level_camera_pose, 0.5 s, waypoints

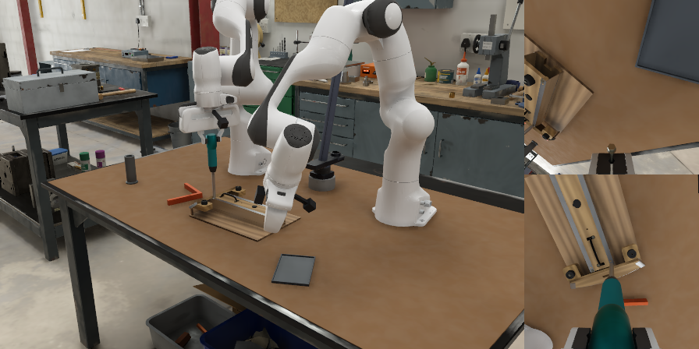R -170 432 1608, 2 100 -4, -86 0 -51, 34. L 12 555 1276, -24 89 39, -8 38 -92, 2. Camera 686, 0 33 95, 100 1 0
R458608652502600496414500449034 L503639569476589539492538408002

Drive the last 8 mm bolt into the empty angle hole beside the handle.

R458609652502600497414500449000 L495639573462570560549570449000
